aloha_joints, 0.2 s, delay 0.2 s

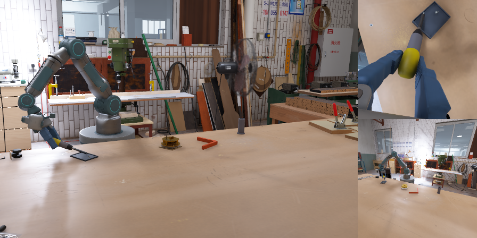R joints 61 30 108 33 62 42, 360 -345 41, 30 44 -85, 83 -55 1, 34. Torso joints 5. Base. Camera 2052 -472 534, -88 41 -22, 42 91 1
[1.057, 0.523, 1.880, 0.580, 1.083, 0.735, 0.38, 0.005, 0.000, 0.000, 0.000]

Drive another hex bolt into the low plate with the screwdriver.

[1.011, 0.525, 1.879, 0.600, 1.066, 0.764, 0.00, 0.005, 0.000, 0.000, 0.000]
